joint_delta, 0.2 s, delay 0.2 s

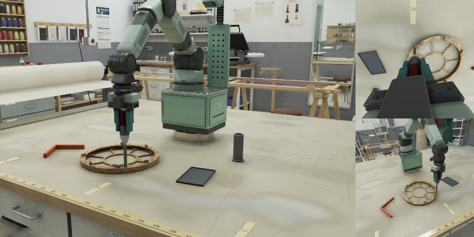R joints -9 48 -4 89 5 44 -9, 544 30 168, 0 0 -100, 21 -98 0, 32. Camera 1460 827 465, -83 -52 -22, -53 85 0

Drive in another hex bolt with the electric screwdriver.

R501506500499500498500468
